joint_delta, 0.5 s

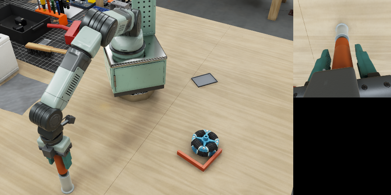R joints 25 59 -21 69 22 57 -13, 493 -384 162, -1 2 -100, -58 -81 -1, 52. Camera 1254 -290 1082, -72 20 -66, 27 96 0

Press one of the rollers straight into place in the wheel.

R498476495499494524504500
